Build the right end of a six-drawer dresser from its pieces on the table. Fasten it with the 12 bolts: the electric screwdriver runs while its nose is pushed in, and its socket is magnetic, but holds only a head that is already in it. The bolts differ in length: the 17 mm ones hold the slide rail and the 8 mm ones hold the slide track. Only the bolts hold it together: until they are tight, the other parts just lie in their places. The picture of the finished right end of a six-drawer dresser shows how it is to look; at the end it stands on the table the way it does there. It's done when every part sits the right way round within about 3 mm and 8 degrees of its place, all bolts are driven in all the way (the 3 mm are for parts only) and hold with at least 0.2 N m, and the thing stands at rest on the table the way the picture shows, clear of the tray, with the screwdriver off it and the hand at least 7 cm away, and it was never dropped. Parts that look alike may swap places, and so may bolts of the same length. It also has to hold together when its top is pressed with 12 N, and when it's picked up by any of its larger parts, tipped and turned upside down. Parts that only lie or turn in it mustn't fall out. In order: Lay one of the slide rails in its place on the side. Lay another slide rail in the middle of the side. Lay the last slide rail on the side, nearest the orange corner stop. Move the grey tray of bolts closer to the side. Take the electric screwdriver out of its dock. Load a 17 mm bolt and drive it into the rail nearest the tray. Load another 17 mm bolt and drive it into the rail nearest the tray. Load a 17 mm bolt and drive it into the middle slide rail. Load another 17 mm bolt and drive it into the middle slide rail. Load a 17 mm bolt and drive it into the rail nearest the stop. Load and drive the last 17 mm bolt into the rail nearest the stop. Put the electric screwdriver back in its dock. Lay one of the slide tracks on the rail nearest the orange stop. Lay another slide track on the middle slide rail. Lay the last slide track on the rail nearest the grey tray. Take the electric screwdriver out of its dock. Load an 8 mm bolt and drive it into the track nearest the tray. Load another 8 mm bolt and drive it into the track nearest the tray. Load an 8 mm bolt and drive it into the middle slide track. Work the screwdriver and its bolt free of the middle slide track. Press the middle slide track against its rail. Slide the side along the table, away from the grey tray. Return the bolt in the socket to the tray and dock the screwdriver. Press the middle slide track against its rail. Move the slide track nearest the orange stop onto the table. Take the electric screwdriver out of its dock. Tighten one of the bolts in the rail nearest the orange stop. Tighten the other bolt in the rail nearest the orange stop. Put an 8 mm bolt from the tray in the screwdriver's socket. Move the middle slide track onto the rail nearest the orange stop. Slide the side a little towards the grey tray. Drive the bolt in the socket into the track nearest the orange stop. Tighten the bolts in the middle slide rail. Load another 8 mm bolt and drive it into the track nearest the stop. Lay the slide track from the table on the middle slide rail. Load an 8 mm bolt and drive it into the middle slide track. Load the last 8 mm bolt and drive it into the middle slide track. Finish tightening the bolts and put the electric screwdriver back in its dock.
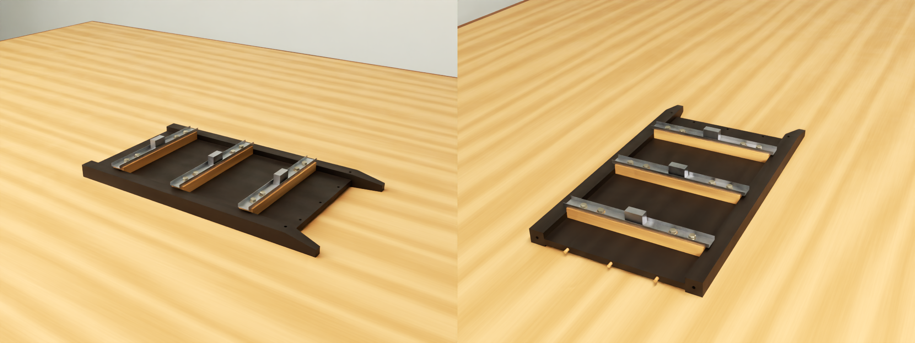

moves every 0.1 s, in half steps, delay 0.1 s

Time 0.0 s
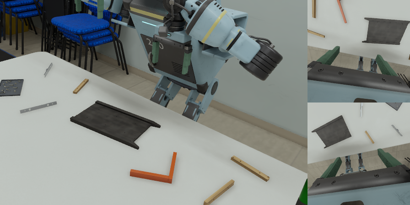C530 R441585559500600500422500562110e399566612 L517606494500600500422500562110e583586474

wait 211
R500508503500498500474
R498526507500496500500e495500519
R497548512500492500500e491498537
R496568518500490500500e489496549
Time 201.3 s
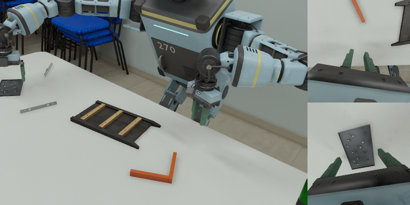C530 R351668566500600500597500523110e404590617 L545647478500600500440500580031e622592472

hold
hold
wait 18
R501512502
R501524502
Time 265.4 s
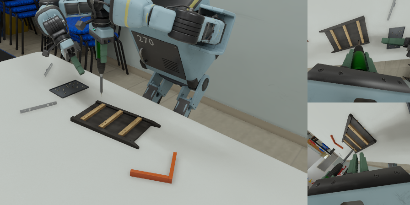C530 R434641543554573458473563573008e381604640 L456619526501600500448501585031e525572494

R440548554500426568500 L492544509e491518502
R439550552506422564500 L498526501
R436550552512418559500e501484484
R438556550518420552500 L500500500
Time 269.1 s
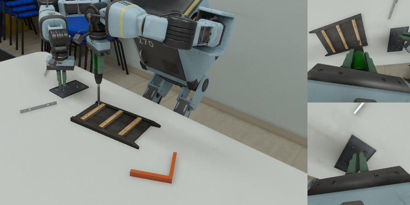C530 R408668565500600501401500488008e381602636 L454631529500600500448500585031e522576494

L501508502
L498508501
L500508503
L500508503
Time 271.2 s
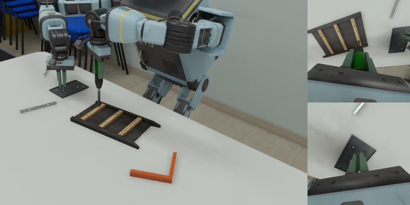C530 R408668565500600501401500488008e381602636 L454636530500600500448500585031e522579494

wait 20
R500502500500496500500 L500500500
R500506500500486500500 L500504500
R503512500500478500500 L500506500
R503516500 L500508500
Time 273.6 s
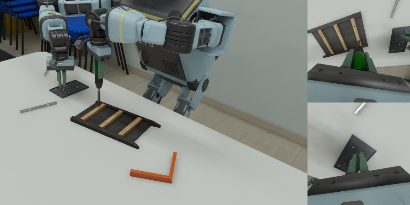C530 R408668565500600501401500483008e381602636 L454636530500600500448500585031e522579494

R501518502 L502510499
R501516502 L500510500
R501514502 L500510500
R500512500
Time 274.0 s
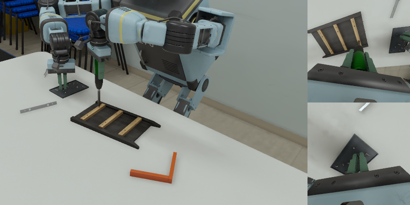C530 R409672566500600501403500477008e381604636 L454636530500600500448500585031e522580494

R499512498
R499510498
R499506498 L500508500
R500504500
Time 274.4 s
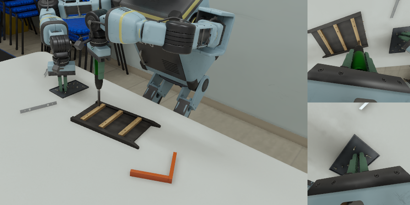C530 R409674566500600501403500477008e381605636 L454637530500600500448500585031e522580494

R500504500 L498508501
hold
hold
R500502500500500500492
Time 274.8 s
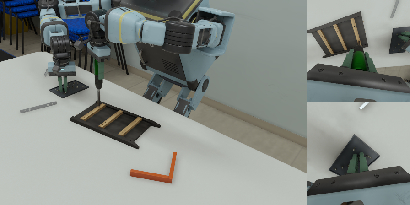C530 R409675566500600501403500477007e381605636 L454637530501600499448501585031e521580494

L500508500
L500510500
hold
hold
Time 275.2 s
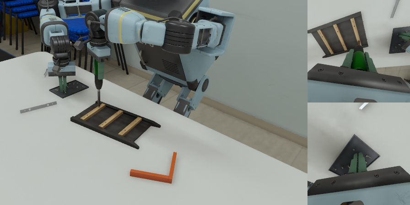C530 R409675566500600500403500477002e381605636 L454637530501600499448501585031e521580494

hold
hold
hold
L501508502
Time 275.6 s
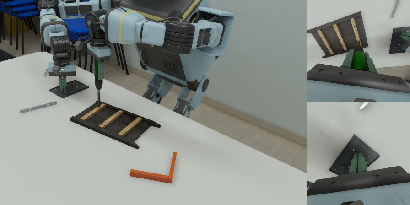C530 R409675566500600500403500477002e381605636 L454637530501600499448501585031e521580494

R500498500
R500494500
R500486500 L500508500
R500482500
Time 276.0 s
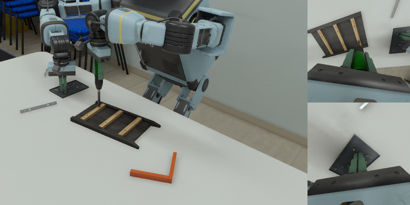C530 R409674566500600501403500477002e381605636 L454637530500600499448501585031e521580494

R500482500
R500486500
R500490500
L500508500
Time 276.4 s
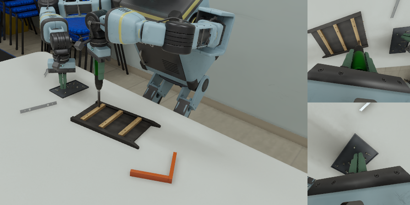C530 R409671566500600501403500477002e381604636 L454637530500600499448501585031e521580494

hold
hold
L500508500
hold
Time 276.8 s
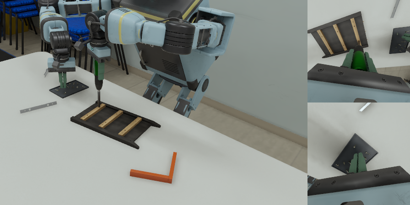C530 R409670566500600501403500477002e381603636 L454637530500600499448501585031e521580494

hold
L498508501
L500508500
L499508498
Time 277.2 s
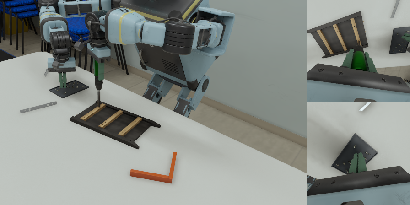C530 R409670566500600501403500477002e381603636 L454637530500600499448501585031e521580494

hold
L502508499
hold
L500510500
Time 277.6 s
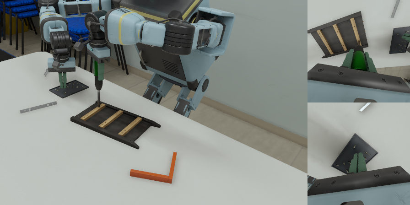C530 R409670566500600501403500477002e381603636 L454638530500600500448501585031e521580494

hold
hold
L501508502
hold
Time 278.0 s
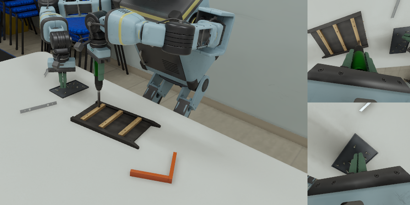C530 R409670566500600501403500477002e381603636 L454638530500600500448501585031e521581494

hold
hold
L500510500
hold
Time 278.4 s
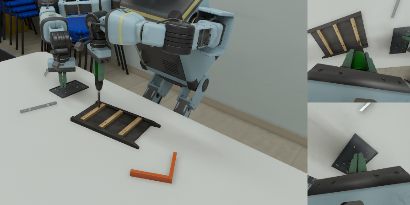C530 R409670566500600501403500477002e381603636 L454638530500600499448501585031e521581494

hold
hold
hold
hold
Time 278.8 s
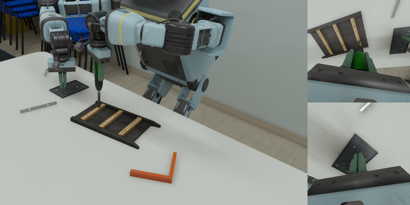C530 R409670566500600501403500477002e381603636 L454638530500600499448501585031e521581494

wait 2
L500506500
L500502500
L500500500
L500498500
hold
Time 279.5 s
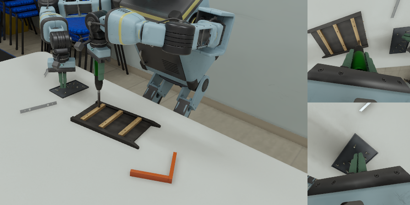C530 R409670566500600501403500477002e381603636 L454638530500600499448501585031e521580494

hold
hold
hold
hold
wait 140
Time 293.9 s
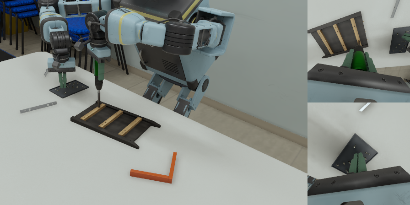C530 R409670566500600501403500477002e381603636 L454637530500600500448501585031e521580494

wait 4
L500498500
L498498497504500499500
L494498489509500495500
L491500482517500492500
L485502474523500487500
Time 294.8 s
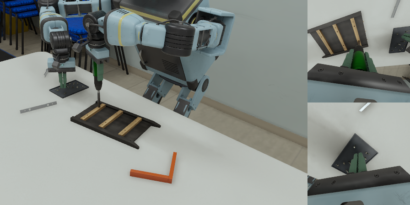C530 R409670566500600501403500477002e381603636 L453637528503600504448498585031e521581494

L483504468527500486500
L482506466529500485500
R500492500 L483508468526500485500
R500472500 L482510471526500485500
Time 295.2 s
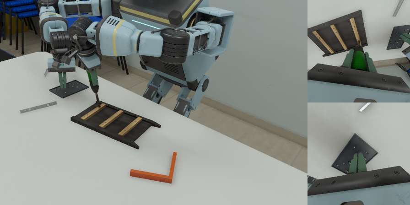C530 R409670566500600501403500477002e381603636 L449639522514596525447486584031e518588494

R506452495495512494500 L486510475523500487500
R521438481488536481500 L489506483518500491500
R537438469484560467500e497486520 L493500491511500494500
R549448459483572458500 L496494495
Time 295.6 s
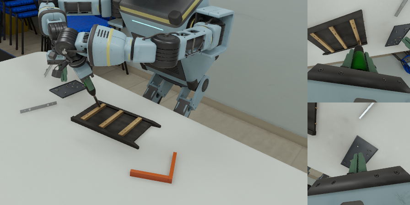C530 R412659563509599494400508495002e380601638 L447640517523589540446477581031e512593499

R551456455486578450500 L500486500
R551460458492578443500 L503478500498500501500e506482495
R550460456496576440500e500512520 L506470501495500504500
R551458458501570436500 L511464501491498505500e520474490
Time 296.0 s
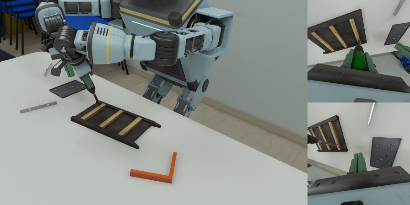C530 R423650554536590474423544546002e380602641 L447638517523589540446477581031e511592499

R550454454504568434500 L516452501488498507500
R551468455511564429500 L528450501483500508500
R553472451515558425500 L533432500480500510500e548446478
R555474447517550421500 L536420500477500513500
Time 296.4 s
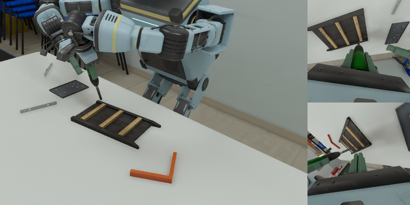C530 R434641544558568455482565574002e381604643 L451627517517594530446483583031e517585496

R559482442522546417500 L537416502477500513500
R562494440526540416500e509564463 L535416503477500513500
R565498440529532417500 L532418503477500513500e542440503
R567500443529524417500 L536422500479500512500
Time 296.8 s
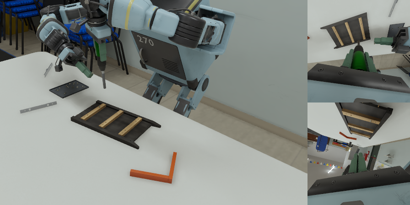C530 R447638532574537443542541581002e383614638 L459610517507599513447493585031e527573493

R567498443524518426500 L532432496481502512500
R567506443518510448500 L527464486488500507500
R561508448510504470500 L518488484494500502500
R548506458505502486500 L508498491
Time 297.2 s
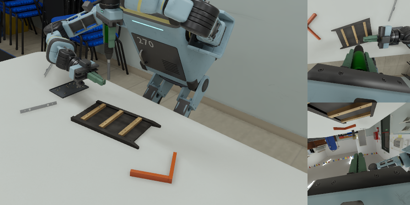C530 R461638519578510439561502579002e390630627 L465599516500600501448500585031e536564493

R529504475
R513502490
hold
R500500500
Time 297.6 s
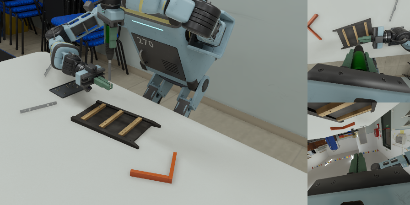C530 R467639515578508438562499578002e393633619 L466599515500600500448500586031e537564492

hold
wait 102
L498498497
L494496492
L493496491
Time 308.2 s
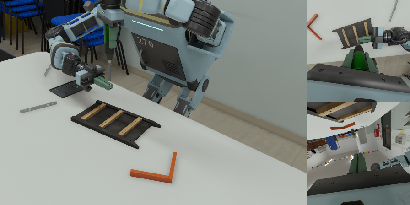C530 R467639515578508438562499578002e393633619 L466599515500600500448500586031e536564492

L496498495498500501500
hold
hold
hold
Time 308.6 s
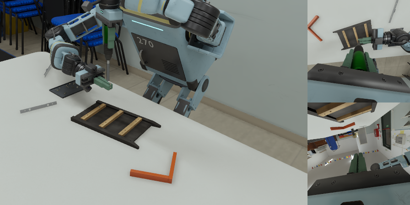C530 R467639515578508438562499578002e393633619 L465599514500600500448500586031e536564493

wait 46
L503500500
L507504502
L508506504
L508506504
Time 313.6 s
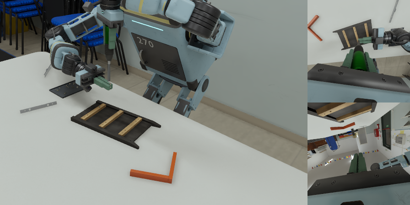C530 R467639515578508438562499578002e393633619 L466599514500600500448500586031e537564492

L505504504
hold
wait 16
L500502500
L501504502
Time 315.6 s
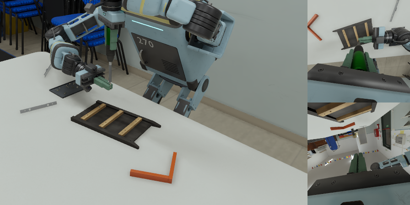C530 R467639515578508438562499578002e393633619 L466600514500600500448500586031e538565492

L501508502
L498508501
L497510500
L496512498
